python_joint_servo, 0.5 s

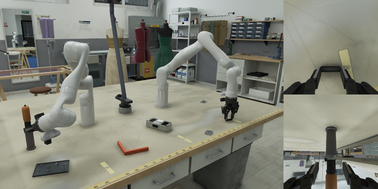R joints -25 58 11 84 35 89 33, 259 -690 135, -88 -23 -42, 26 -97 0, 59. L joints -23 50 -9 84 10 47 25, 580 495 33, 0 1 -100, 25 97 1, 47. Camera 1424 -866 599, -78 56 -27, 58 81 0
right.servo_j([-0.443, 1.008, 0.196, 1.468, 0.613, 1.554, 0.572])
right.gripper.move(0.059)
left.servo_j([-0.394, 0.870, -0.154, 1.475, 0.174, 0.813, 0.428])
left.gripper.move(0.047)

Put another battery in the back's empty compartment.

left.servo_j([-0.395, 0.858, -0.156, 1.472, 0.171, 0.828, 0.430])
left.gripper.move(0.039)
